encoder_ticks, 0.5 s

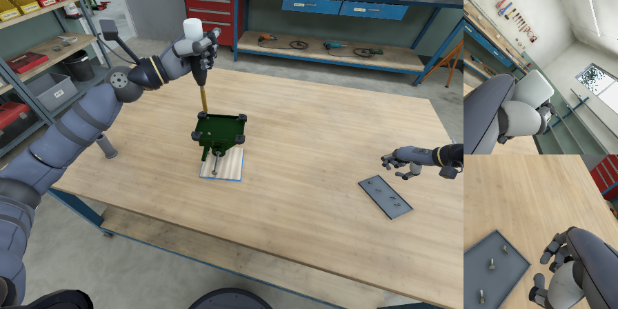R joints 50 51 -44 42 99 -64 -69, 602 -495 49, 0 0 -100, 74 67 0, 6, tips 17 32 107, 18 63 108, 6 43 74, -10 40 66, -21 39 59. L joints 48 47 -38 106 118 -20 39, 566 80 456, -8 -99 10, -98 6 -18, 0, tips 36 -62 104, 19 -34 74, 5 -35 75, -9 -29 71, -21 -27 69. Torso joints 690. Base. Head 7 50. Camera 127 9 637, 64 8 -77, 12 -99 0
2620,2628,1549,2529,3176,1315,1260,6,17,32,107,18,63,108,6,43,74,-10,40,66,-21,39,59,2599,2577,1615,3259,3392,1821,2489,0,36,-62,104,19,-34,74,5,-35,75,-9,-29,71,-21,-27,69,690,0,0,2048,2128,2617

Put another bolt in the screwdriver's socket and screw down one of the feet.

2552,2678,1560,2653,3174,1397,1445,12,17,28,107,18,66,107,6,44,74,-10,40,66,-21,39,59,2605,2580,1609,3259,3388,1822,2494,0,34,-74,96,20,-44,51,5,-43,51,-10,-42,46,-22,-40,44,690,0,0,2048,2128,2617
